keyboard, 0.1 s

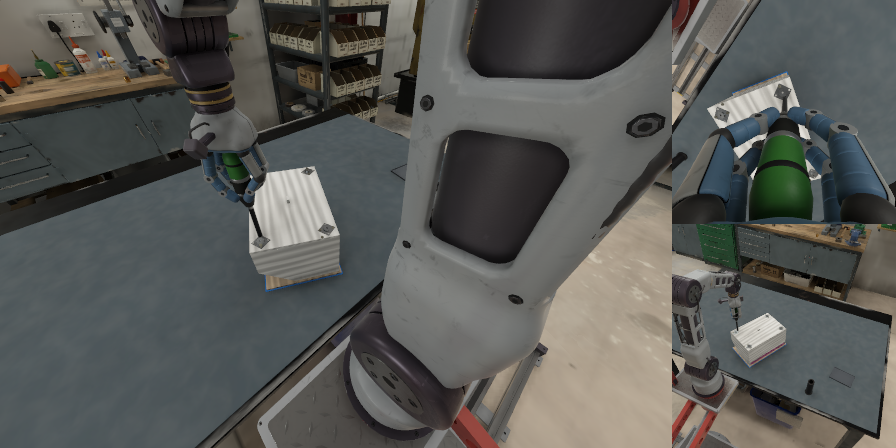R -176 273 357, 1 100 -2, -100 1 7, 8, tips 19 -12 145, 18 12 145, -18 10 145, -18 -10 145. Base. Camera 570, 0 72 70, 100 0 0

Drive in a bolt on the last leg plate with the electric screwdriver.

> f1 s1 x8
